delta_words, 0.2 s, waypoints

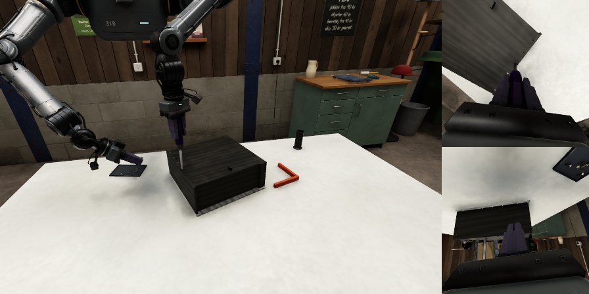R -342 445 744, 69 64 33, -48 7 87, 2. L -155 303 692, 0 100 0, -57 1 -82, 27. Base. Camera 581, -1 46 89, 100 2 0

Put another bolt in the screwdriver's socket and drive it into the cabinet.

R right 12 up 12 near 20 tipaway 4 cw 1 tipright 1 close 2 L down 3 tipaway 0 close 27 B500500500
